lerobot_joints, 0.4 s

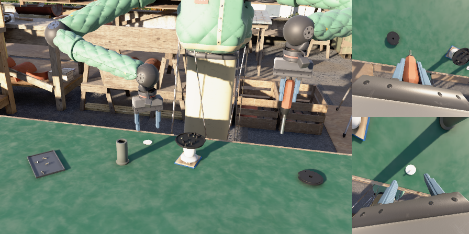R joints 56 49 -84 118 61 -83 39, 602 -175 71, 0 0 -100, 51 -86 0, 70. L joints 84 61 -91 116 82 -84 52, 699 313 280, 4 1 -100, -5 -100 -1, 29. Torso joints 783. Base. Camera 1753 145 668, -89 -16 -42, -19 98 3
{"right_j1.pos": 55.7, "right_j2.pos": 49.0, "right_j3.pos": -83.5, "right_j4.pos": 117.9, "right_j5.pos": 60.7, "right_j6.pos": -83.0, "right_j7.pos": 38.8, "right_grip.pos": 63, "left_j1.pos": 83.6, "left_j2.pos": 60.8, "left_j3.pos": -91.1, "left_j4.pos": 115.5, "left_j5.pos": 81.7, "left_j6.pos": -83.9, "left_j7.pos": 52.5, "left_grip.pos": 26, "t1.pos": 783.3, "forward.pos": 0.0, "left.pos": 0.0, "turn_left.pos": 0.0}

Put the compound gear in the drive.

{"right_j1.pos": 55.8, "right_j2.pos": 49.2, "right_j3.pos": -83.3, "right_j4.pos": 118.2, "right_j5.pos": 60.9, "right_j6.pos": -83.3, "right_j7.pos": 38.9, "right_grip.pos": 63, "left_j1.pos": 86.0, "left_j2.pos": 62.4, "left_j3.pos": -92.3, "left_j4.pos": 114.0, "left_j5.pos": 85.4, "left_j6.pos": -85.3, "left_j7.pos": 52.1, "left_grip.pos": 0, "t1.pos": 774.6, "forward.pos": 0.0, "left.pos": 0.1, "turn_left.pos": 0.0}
